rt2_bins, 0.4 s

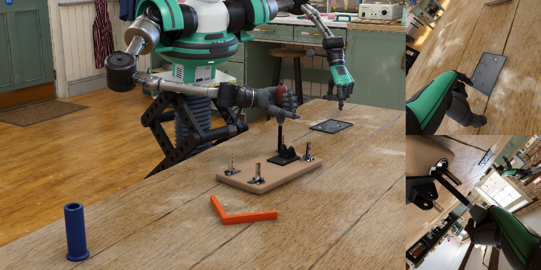R 609 -91 168, 94 35 -7, -35 92 -19, 0, tips 35 64 103, 20 37 69, 5 35 69, -9 31 66, -21 29 65. L 374 366 71, -15 7 -99, -90 39 17, 52, tips 15 -1 124, 15 -92 125, 6 -44 74, -10 -40 66, -21 -39 60. Base. Camera 1634 -1264 594, -75 59 -31, 62 78 -1

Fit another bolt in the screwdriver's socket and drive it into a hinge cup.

0 128 128 127 128 128 128 255 128 128 128 128 128 128 128 129 128 128 128 128 128 128 128 128 128 128 128 128 128 118 128 128 128 128 128 128 128 128 128 128 128 128 128 128 128 128 128 128
